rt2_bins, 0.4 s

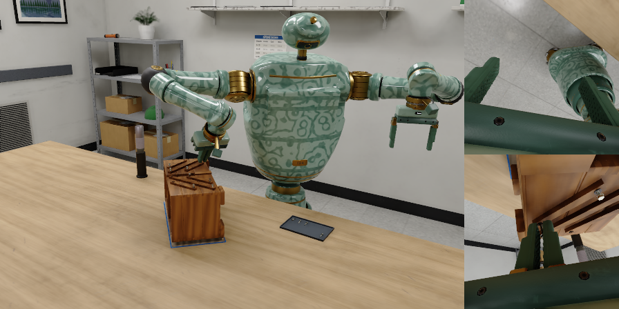R 275 -386 190, -53 -22 -82, 33 -94 4, 6. L 454 249 272, -1 0 -100, -34 -94 0, 100. Base. Camera 1535 -492 626, -94 15 -32, 16 99 2

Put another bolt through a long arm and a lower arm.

0 128 128 125 128 128 128 254 128 128 128 128 128 128 24 128 128 128
